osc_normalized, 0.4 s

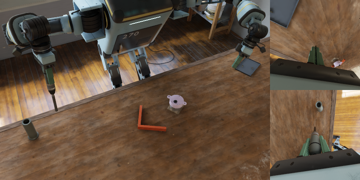R 355 -519 1056, 17 -7 -98, -97 -18 -16, 30. L 447 414 853, 4 -41 -91, 70 -63 32, 2. Base. Camera 1139 -537 1727, -62 31 -72, 44 90 1

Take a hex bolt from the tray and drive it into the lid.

[0.123, 0.517, -0.013, 0.010, 0.037, -0.006, 0.99, 0.037, -0.196, 0.047, -0.177, -0.205, -0.369, 0.94, 0.000, 0.000, 0.000]
